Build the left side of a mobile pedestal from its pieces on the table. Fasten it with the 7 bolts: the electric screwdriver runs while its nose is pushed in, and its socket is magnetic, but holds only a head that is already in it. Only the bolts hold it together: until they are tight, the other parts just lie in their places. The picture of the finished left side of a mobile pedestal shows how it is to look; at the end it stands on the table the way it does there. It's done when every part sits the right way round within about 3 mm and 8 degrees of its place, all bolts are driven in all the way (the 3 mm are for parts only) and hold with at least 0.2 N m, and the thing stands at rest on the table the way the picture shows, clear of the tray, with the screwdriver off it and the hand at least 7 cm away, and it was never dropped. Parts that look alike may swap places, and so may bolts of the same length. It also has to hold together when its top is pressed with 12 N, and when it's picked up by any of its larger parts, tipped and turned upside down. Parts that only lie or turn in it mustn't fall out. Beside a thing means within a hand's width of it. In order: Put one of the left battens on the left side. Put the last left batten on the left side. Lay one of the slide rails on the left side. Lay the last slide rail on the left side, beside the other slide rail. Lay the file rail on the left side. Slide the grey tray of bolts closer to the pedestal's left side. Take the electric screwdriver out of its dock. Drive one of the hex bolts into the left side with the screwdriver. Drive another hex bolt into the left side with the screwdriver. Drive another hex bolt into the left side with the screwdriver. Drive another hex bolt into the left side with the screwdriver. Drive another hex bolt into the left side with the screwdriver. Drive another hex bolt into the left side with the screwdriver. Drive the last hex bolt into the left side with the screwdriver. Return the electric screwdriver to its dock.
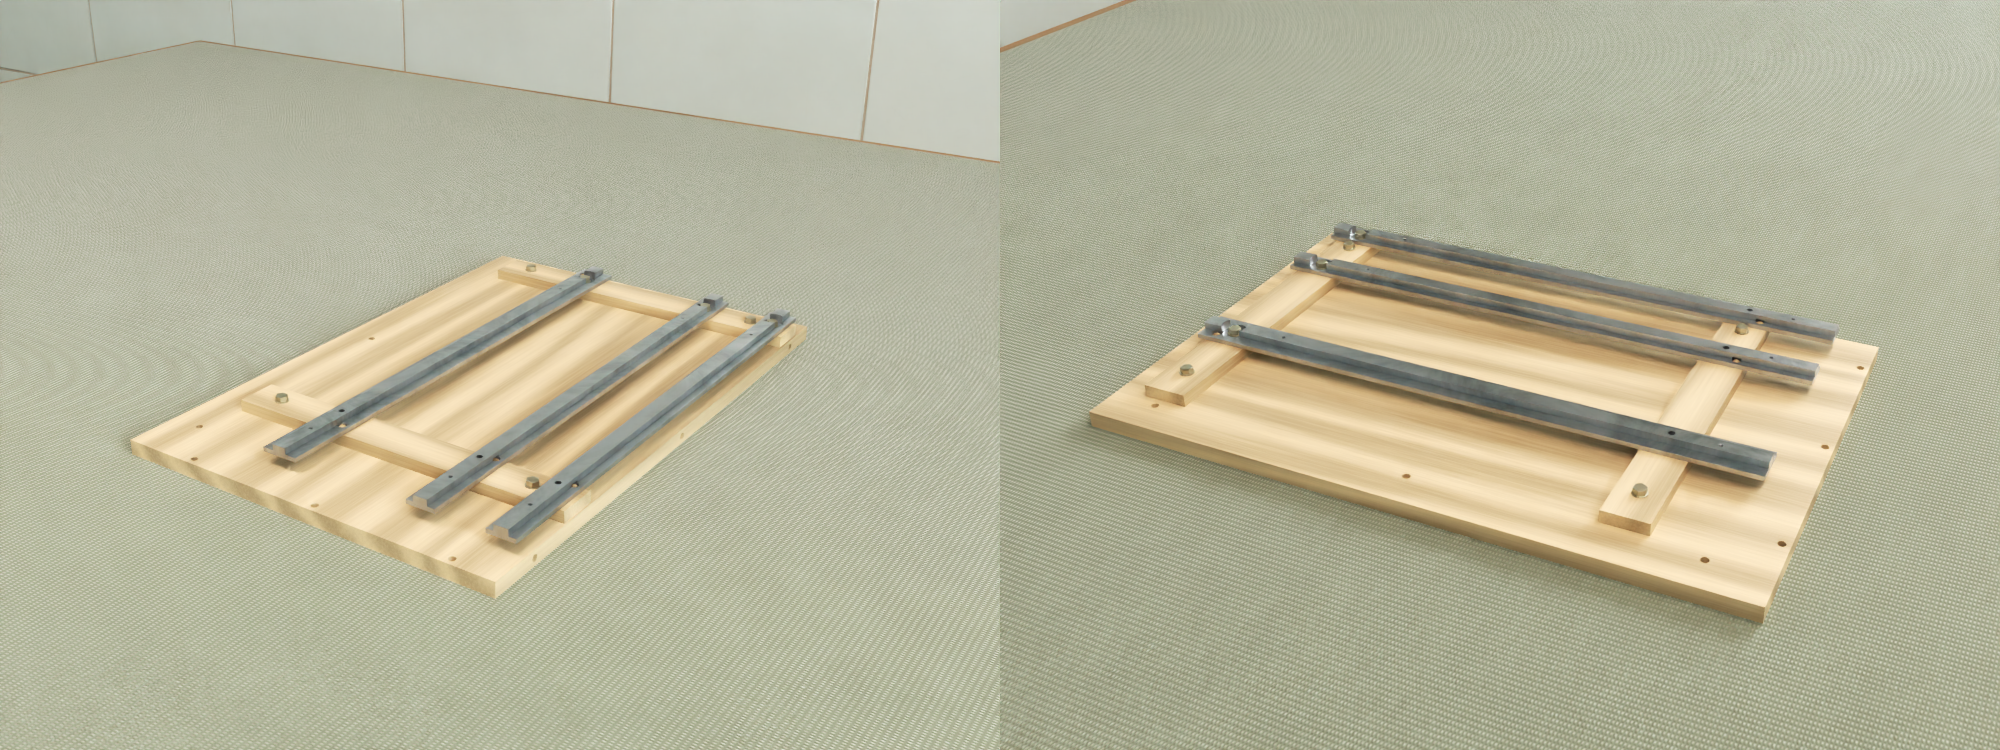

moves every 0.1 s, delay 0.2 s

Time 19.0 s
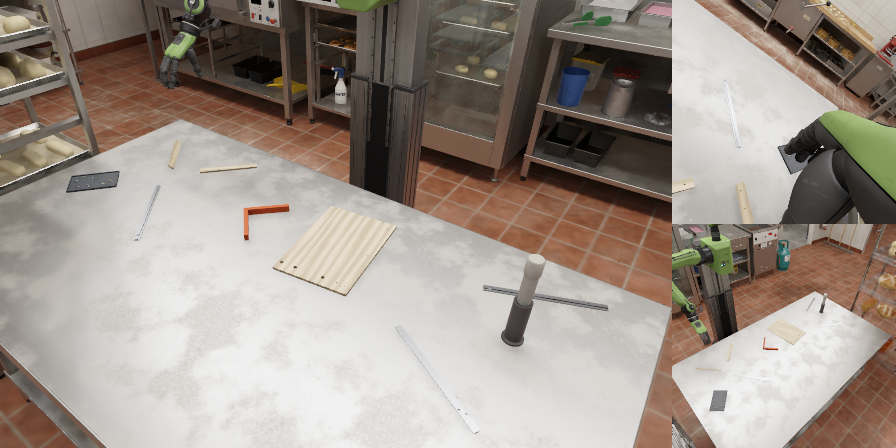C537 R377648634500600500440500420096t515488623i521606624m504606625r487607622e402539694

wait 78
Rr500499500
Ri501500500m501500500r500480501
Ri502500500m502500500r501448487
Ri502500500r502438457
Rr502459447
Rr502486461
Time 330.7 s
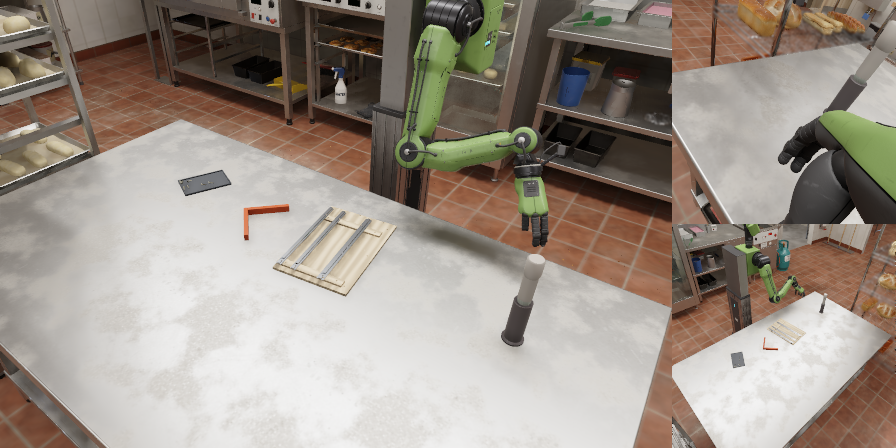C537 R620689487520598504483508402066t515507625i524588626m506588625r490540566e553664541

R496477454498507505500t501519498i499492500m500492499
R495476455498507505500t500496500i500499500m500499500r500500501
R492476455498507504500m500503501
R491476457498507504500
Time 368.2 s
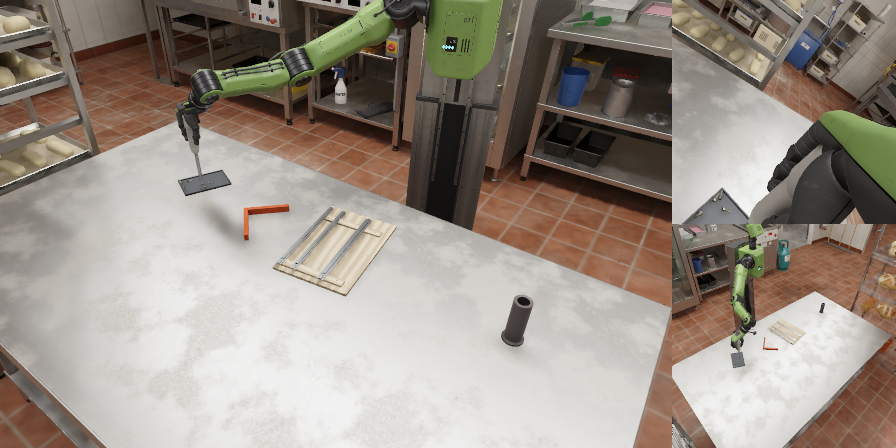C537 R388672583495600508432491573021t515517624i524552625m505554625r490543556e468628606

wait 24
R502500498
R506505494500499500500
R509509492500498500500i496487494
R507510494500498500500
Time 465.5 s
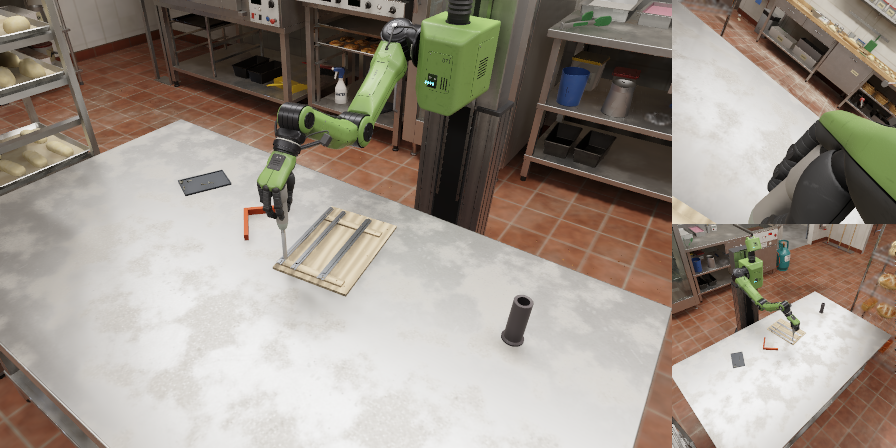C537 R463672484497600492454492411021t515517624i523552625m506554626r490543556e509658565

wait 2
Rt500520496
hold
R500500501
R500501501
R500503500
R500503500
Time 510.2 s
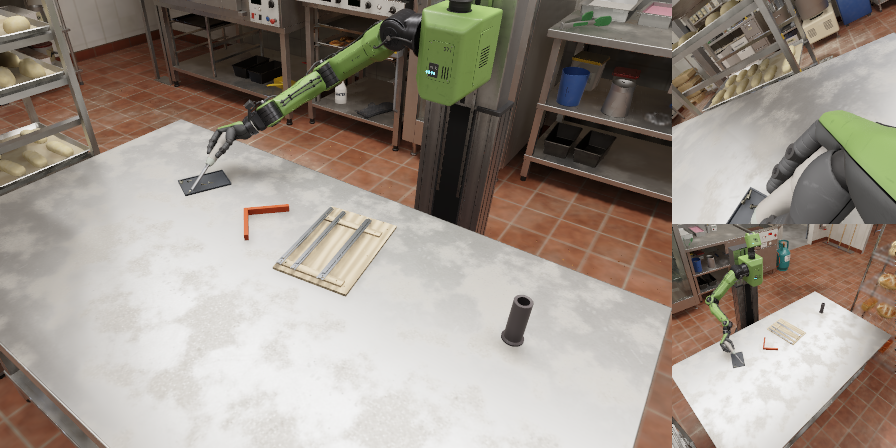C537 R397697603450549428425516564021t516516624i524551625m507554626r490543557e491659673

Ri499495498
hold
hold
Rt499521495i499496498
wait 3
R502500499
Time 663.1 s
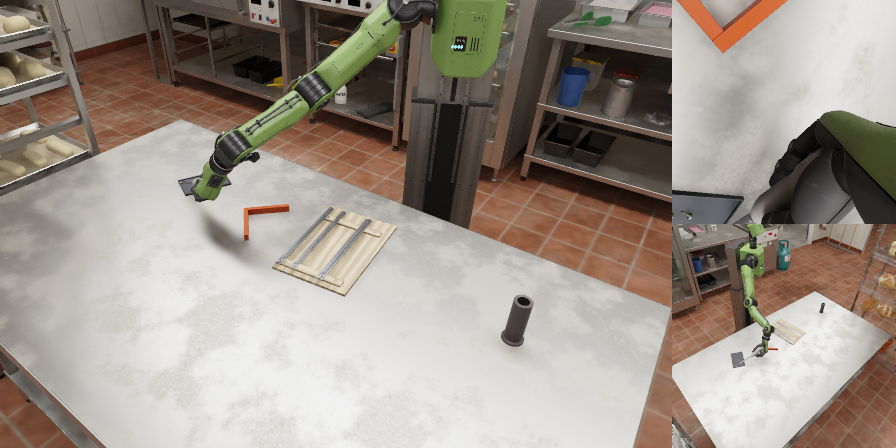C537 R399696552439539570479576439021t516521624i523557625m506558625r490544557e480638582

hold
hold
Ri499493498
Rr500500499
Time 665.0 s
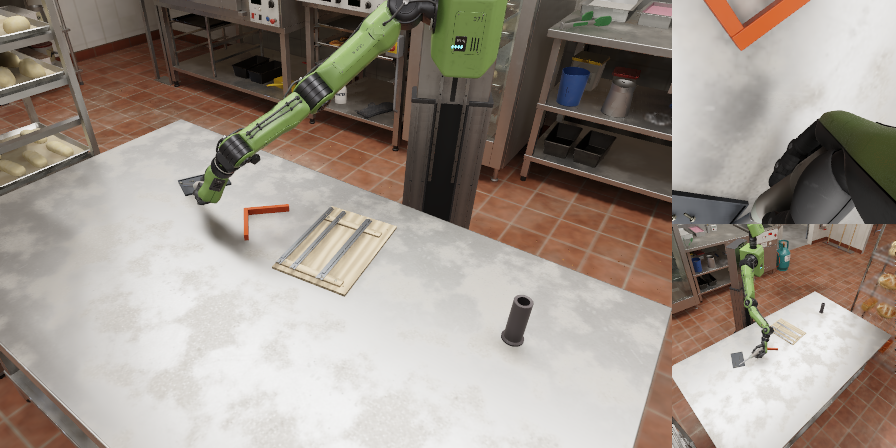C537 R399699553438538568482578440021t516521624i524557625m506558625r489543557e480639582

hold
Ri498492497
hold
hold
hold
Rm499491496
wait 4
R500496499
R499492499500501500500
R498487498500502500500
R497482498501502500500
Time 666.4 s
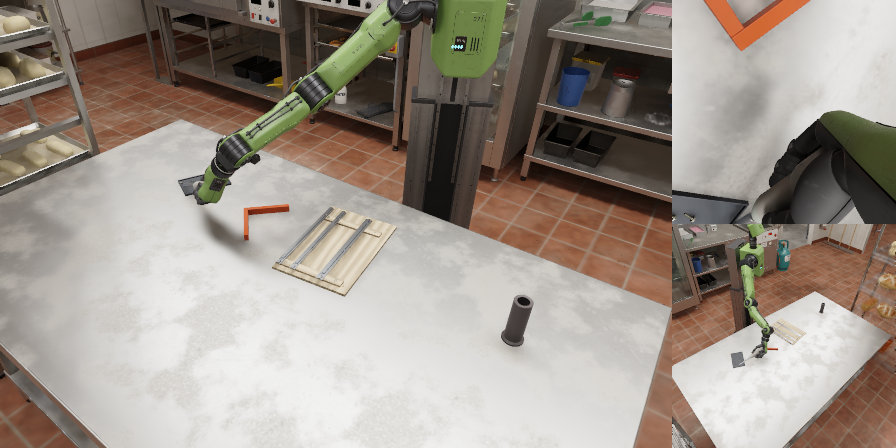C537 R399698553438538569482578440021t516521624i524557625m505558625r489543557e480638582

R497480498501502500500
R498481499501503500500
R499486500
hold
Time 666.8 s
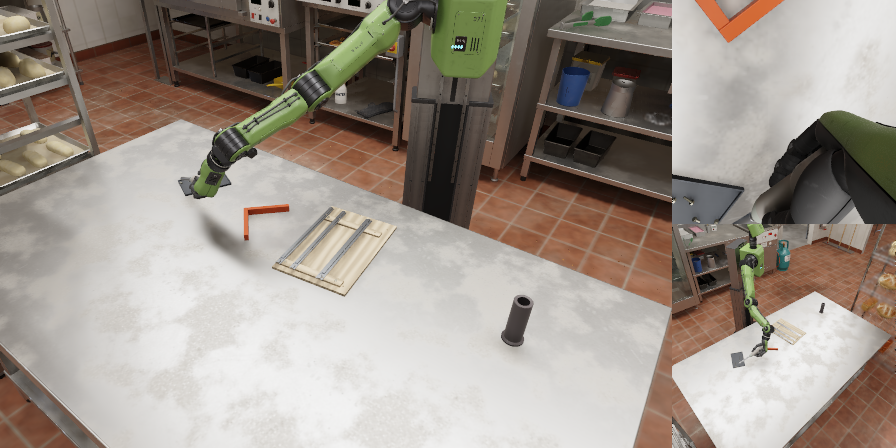C537 R398691552440537571480579442021t516521624i524557625m505558625r489543557e479636581

hold
hold
hold
hold
hold
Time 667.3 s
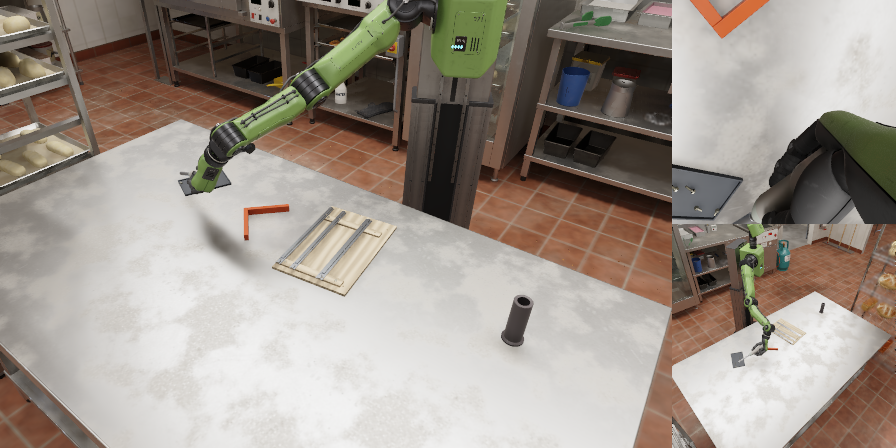C537 R397689553441537572479579442021t516521624i524557625m505558625r489543557e478635581

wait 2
R500504500e500505499
R500512500e500513499
R501519499e500520499
R501521499e500522499
R500517499e500518499
R500509500
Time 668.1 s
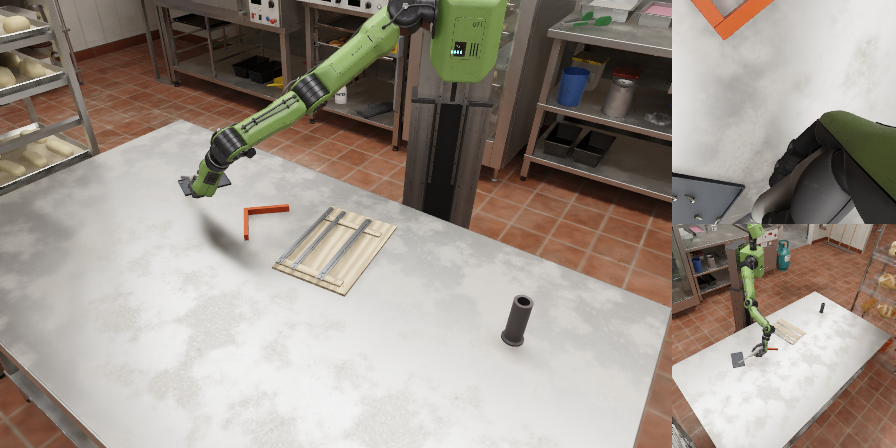C537 R397695553441537572479579442021t516521624i524557625m505558625r489543557e478642581

hold
hold
R501499500
hold
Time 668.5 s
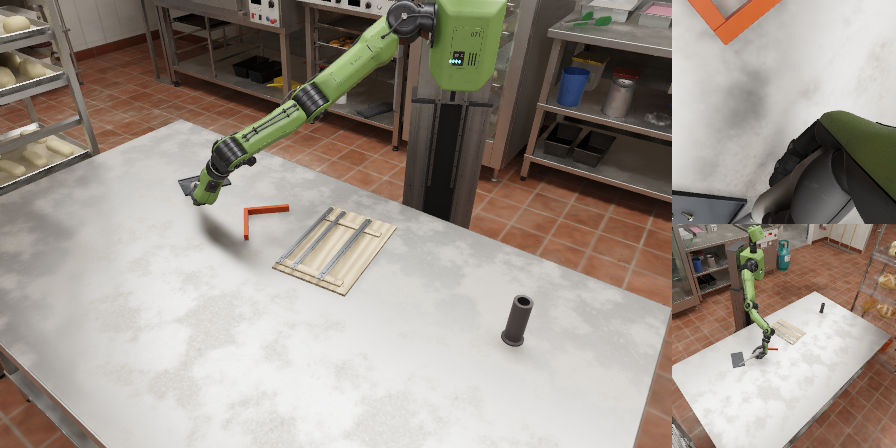C537 R397699553441537572479579442021t516521624i524557625m505558625r489543557e478645581

hold
hold
hold
hold
hold
hold
Ri498491497
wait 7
Ri498491496
Rm500492497
hold
hold
hold
hold
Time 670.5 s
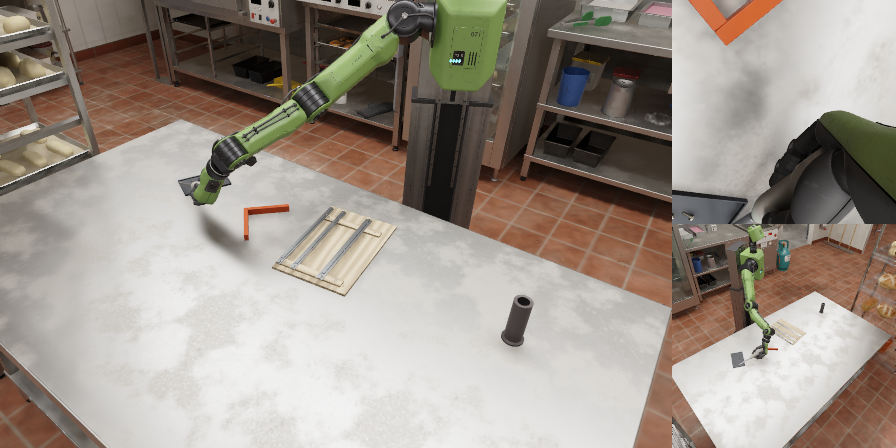C537 R397699553441537572479579442021t516521624i524557625m505558625r489543557e478645581

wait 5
R501498500
R501492500e500494500
R500484500e500485499
R500476500e500477499
R501475500e500475499
R501477500e500477500
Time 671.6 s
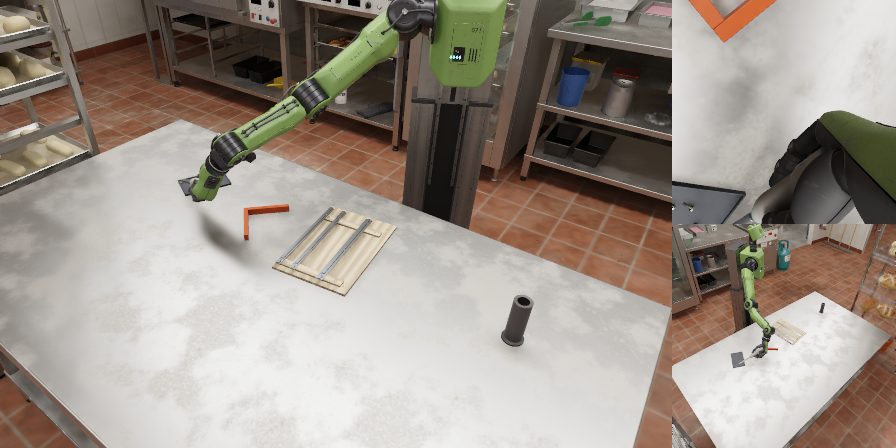C537 R397693553441537572479579442021t516521624i524557625m505558625r489543557e478639581

R501483500e500482500
R501492500
hold
hold
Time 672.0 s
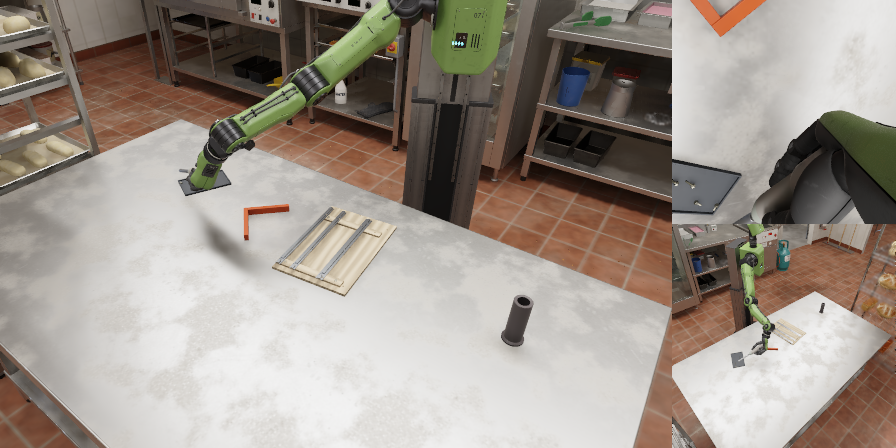C537 R397686553441537572479579442021t516521624i524557625m505558625r489543557e478632581

hold
hold
hold
hold
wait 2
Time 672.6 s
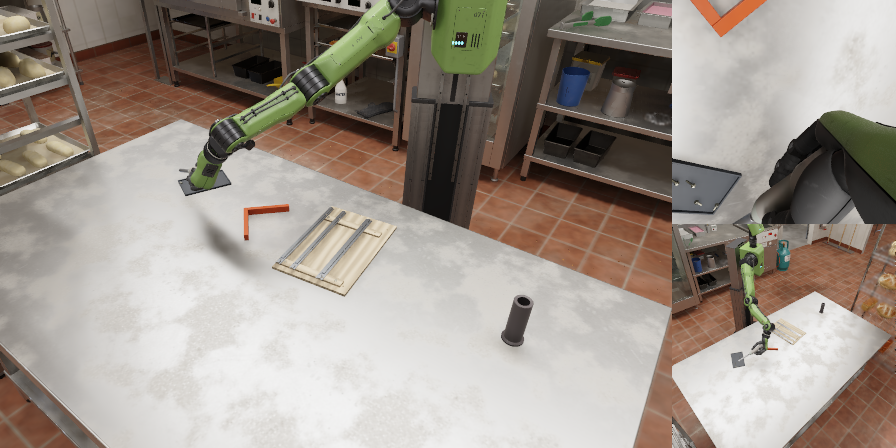C537 R397686553441537572479579442021t516521624i524557625m505558625r489543557e478633581

Rt499519495 B500500498
R498499506500502500500 B500500486
R491500518501504501500 B500500468
R482502535502507501500 B500500451
R481503542502508500500 B500500443
R487502533501507500500 B500500445
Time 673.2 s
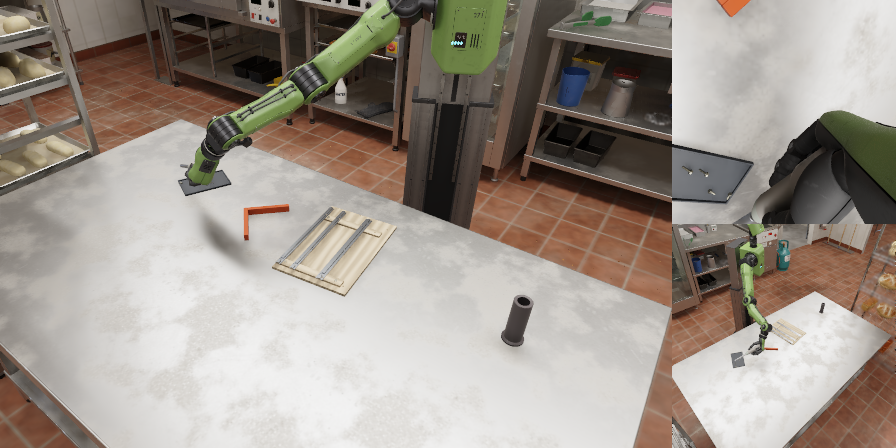C537 R392686569448535578473579446021t516522624i524557625m505558625r489543557e474631591

R497500512500502500500 B500500456
R505497485500497500500 B500500474
R510495463499493500500
R513495455498492500500
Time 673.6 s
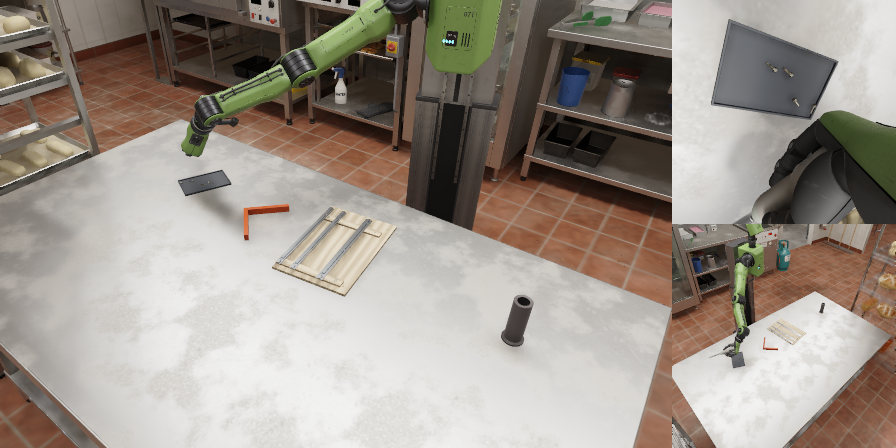C537 R384687609466534588462580454021t516522624i524557625m505558625r489543557e470629606

R511496464498493500500
R507498480
R503499493499499500500
hold
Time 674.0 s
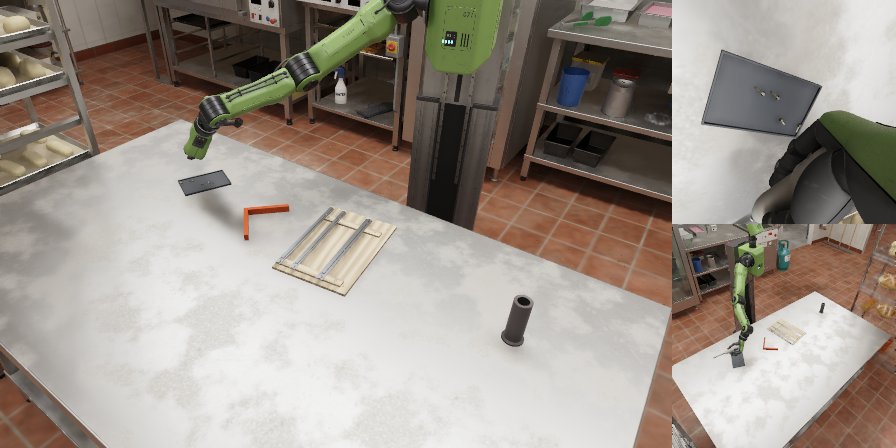C537 R388686595458537583467579448021t516522624i524557625m505558625r489543557e473632605

hold
hold
Rt498518496
hold
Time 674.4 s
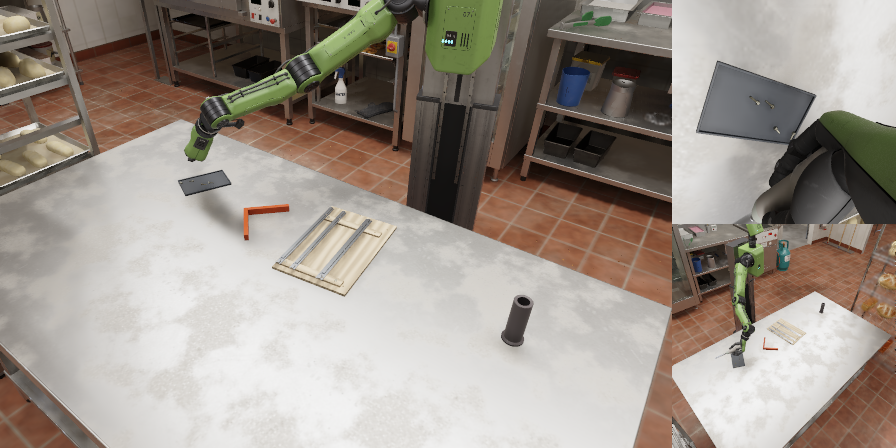C537 R388686594458537583467579448021t516522624i524557625m505558625r489543557e473632604

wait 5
R502499499501499499500
R502500499502497499500
R503501499503496498500
R503500499503497498500
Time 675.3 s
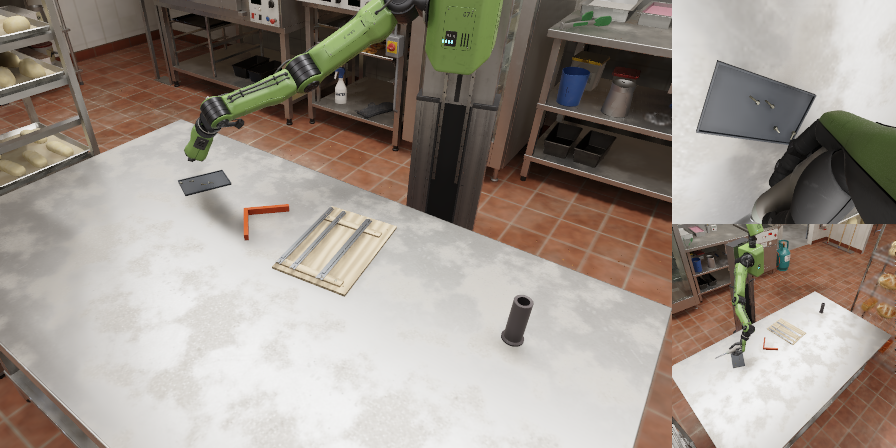C537 R388686593457537582469579448021t515521624i524557625m505558625r489543557e473633605

R504500499503496497500
R504500498504495497500
R506501498505493496500
R507501497507492495500
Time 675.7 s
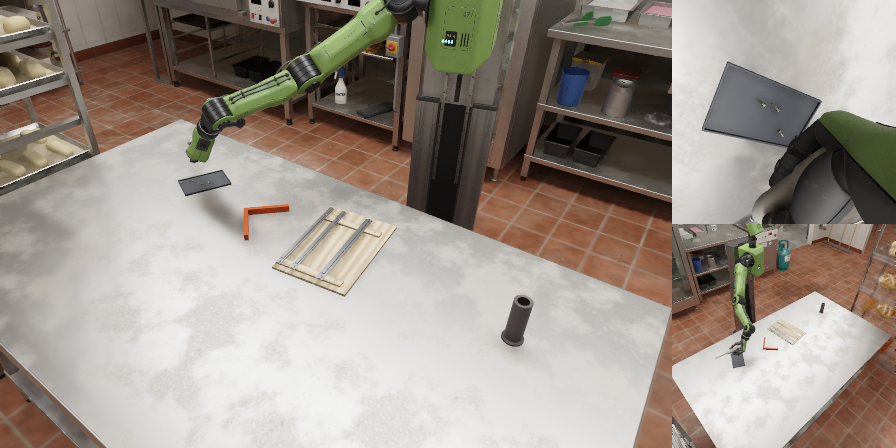C537 R389687593453535581474583450021t515521624i524557625m505558625r489543557e474634605

R510502497508490494500
R511502496510488492500
R512502497511487492500
R511501497511487492500
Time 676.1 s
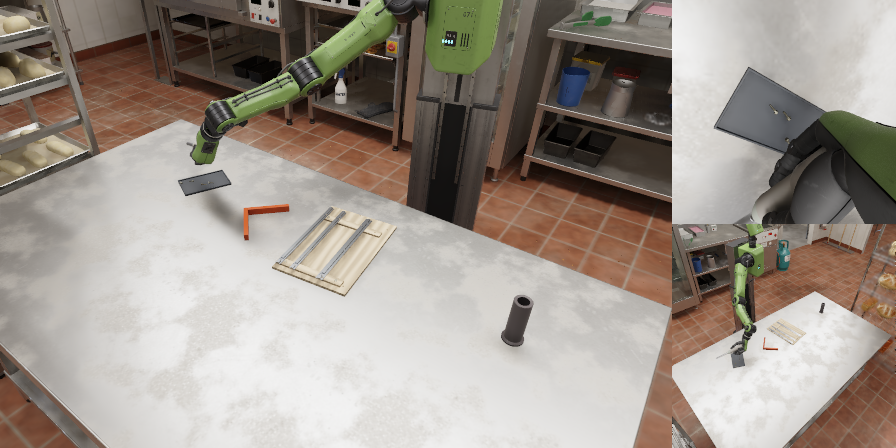C537 R392688592445530578487589456021t515521624i524557625m505558625r489543557e476636605

R511501497511487491500
R512501497511487491500
R512501497511487491500
R511501498511487491500
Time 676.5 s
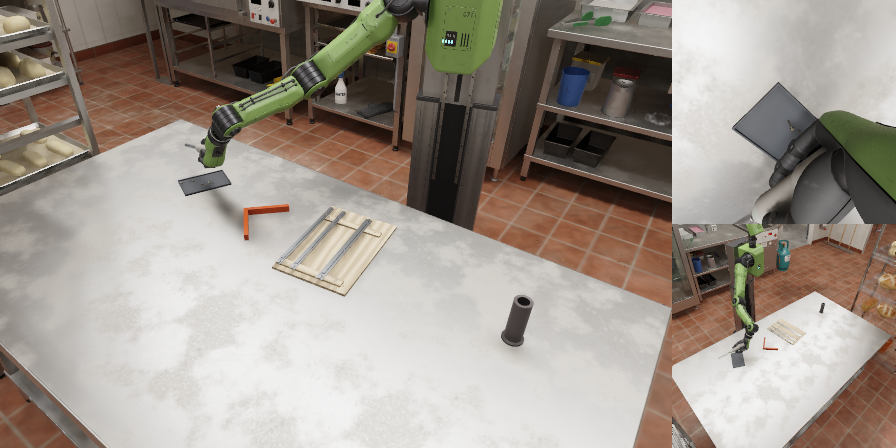C537 R396688590434526571506595471021t515521624i524557625m505558625r489543557e478639607

R511501499511487491500
R511501499510487492500t499519496
R512500498510487492500
R512500498510486491500
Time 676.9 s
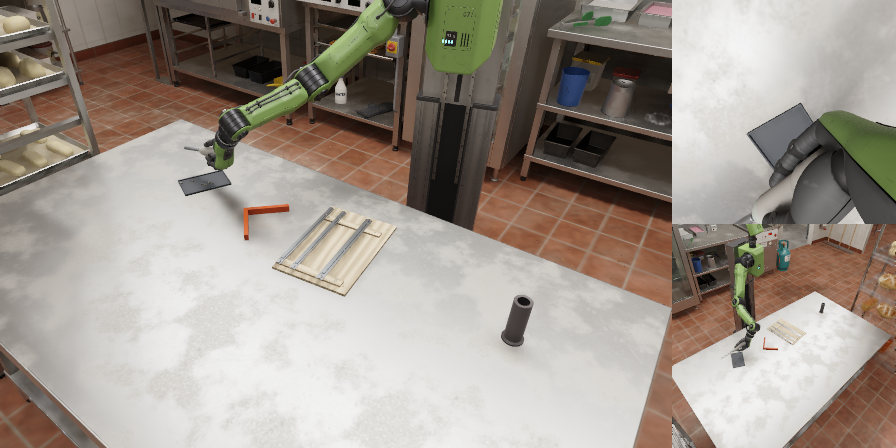C537 R400689589425525561523597488021t515521624i524557625m505558625r489543557e480642609

R512500499511486491500t499518495
R512500499511487491500m500491496
R511500499510487491500
R510500499510487491500
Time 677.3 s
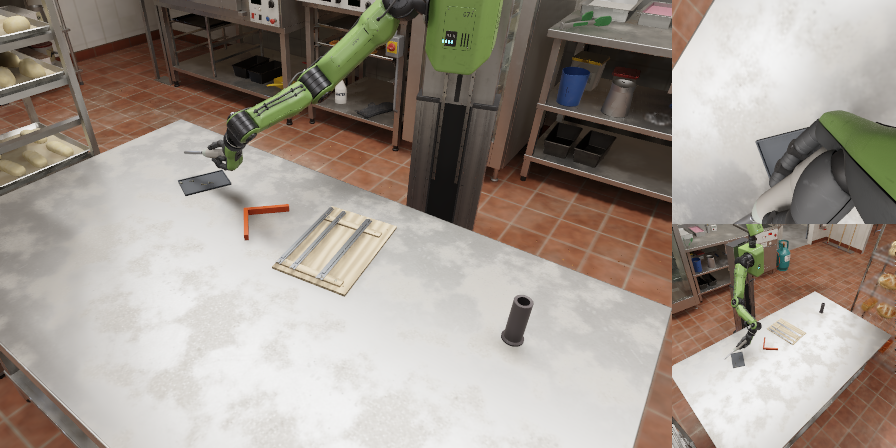C537 R405690588417527549536593509021t515522624i524557625m505558625r489543557e482644611

R511500499510486491500
R512500500510486491500
R511499500510486491500
R511499500510487491500
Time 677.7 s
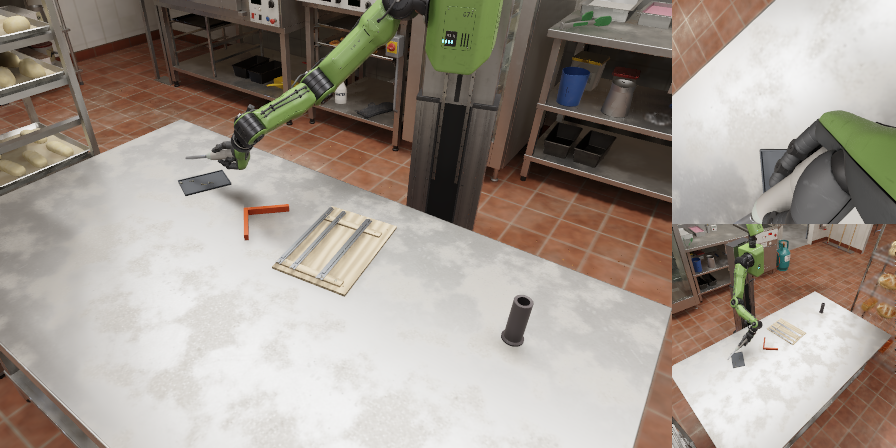C537 R409691587412533536544585530021t515521624i524557625m505558625r489543557e484646614

R510499499509487491500t500518496
R511500499509486491500
R510499500509487492500
R509498500508489493500
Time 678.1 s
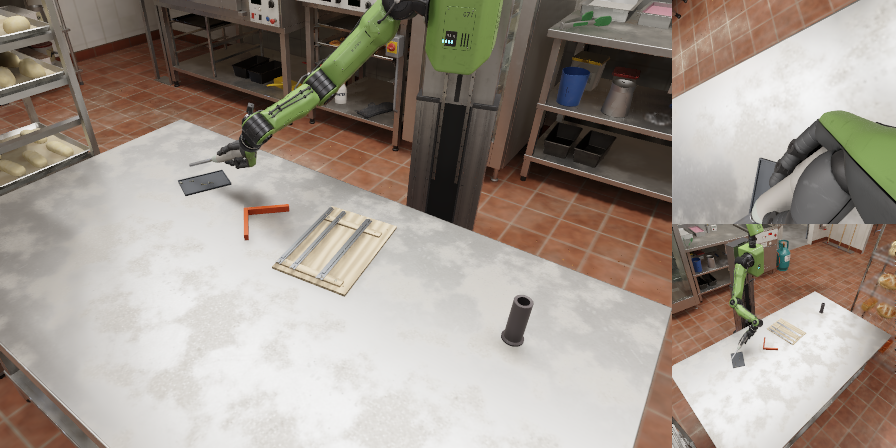C537 R413691586411540523546573550021t515521624i523557625m505558625r489543557e485648617

R507498500506492494500
R505499499505493495500
R505500499504495496500
R504500500503496497500
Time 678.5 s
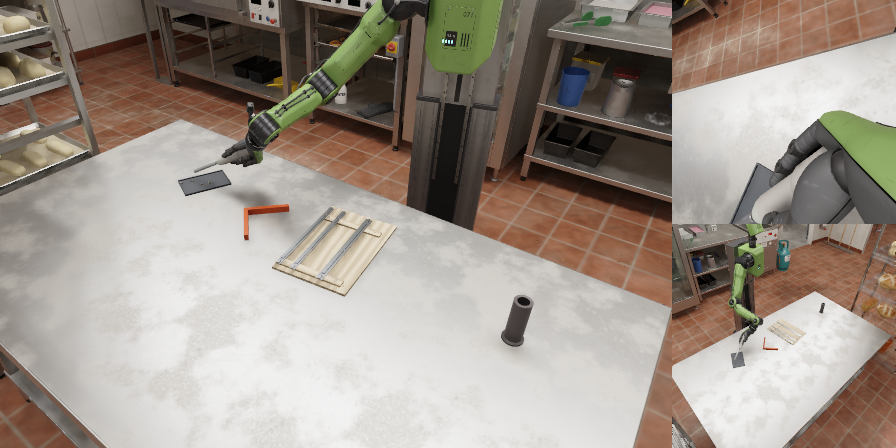C537 R417691585413547514545563564021t515521624i523557625m505558625r489543557e486648619

R503500500502497498500
R503500500502497498500
R502501500502497498500
R502502500502497498500
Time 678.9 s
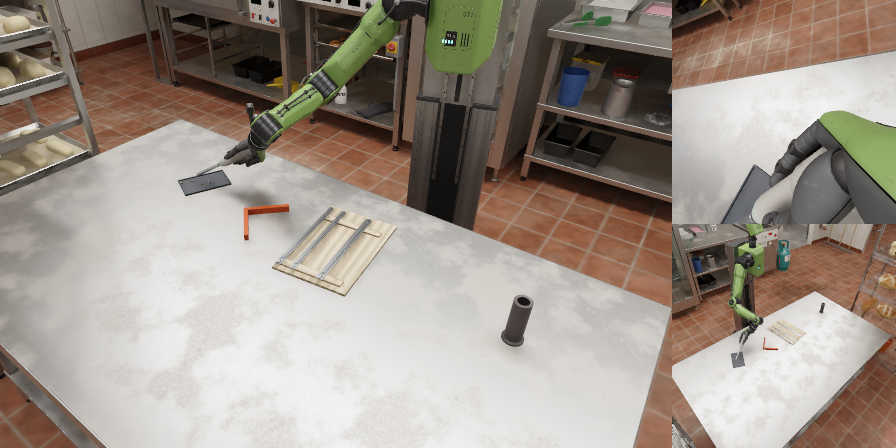C537 R418691585414551511543558569021t515521624i523557625m505558625r489543557e486649620

R502502501501497498500
R502502501501497498500
hold
hold
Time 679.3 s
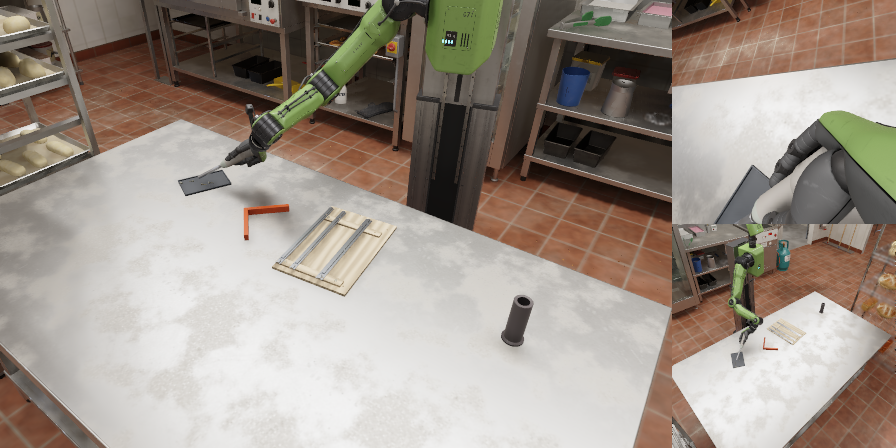C537 R419693586416553509542555573021t515521624i523557625m505558625r489543557e487649620

R500500500500500500500
hold
hold
hold
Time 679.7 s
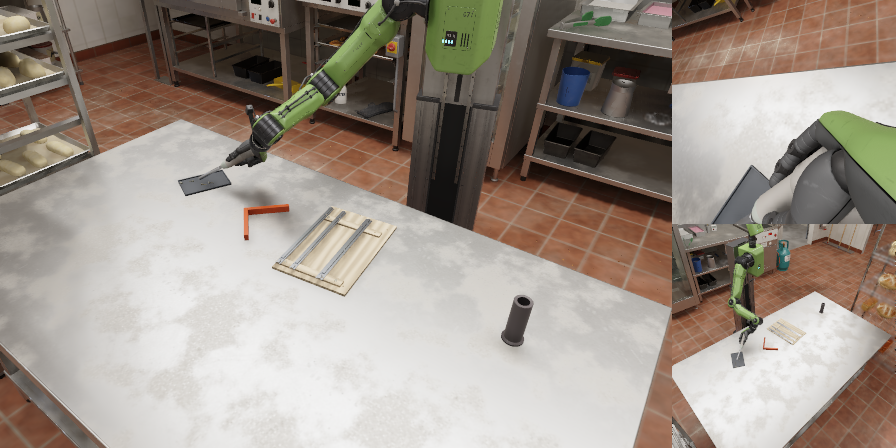C537 R419693586416553508541554573021t515521624i523557625m505558625r489543557e487649620

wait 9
Rt501519496
hold
hold
hold
hold
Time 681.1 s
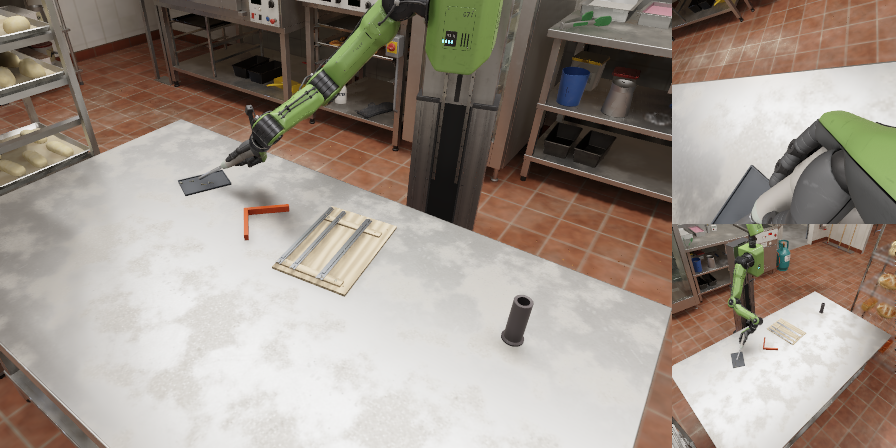C537 R418693586416553508541554573021t515521624i523557625m505558625r489543557e487649620

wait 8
Rt500519495
hold
R499499499500500499500
R494501500501500498500
R490503500501499498500
R489505501
R492504501500500499500
